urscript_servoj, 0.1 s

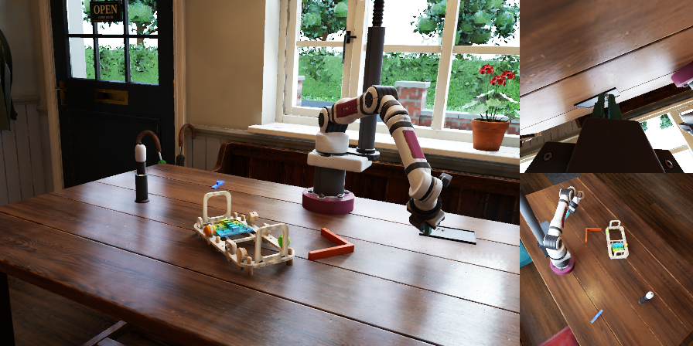R joints -43 67 66 -7 109 22, 190 338 54, -76 -5 -65, -25 -89 37, 6. Camera 1375 488 471, -85 -46 -24, -49 87 3
servoj([-0.7527, 1.1714, 1.1433, -0.1160, 1.9097, 0.3794])
rq_move(236)

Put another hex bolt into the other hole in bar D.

servoj([-0.6783, 1.1450, 1.1405, -0.1696, 1.8893, 0.5164])
rq_move(255)
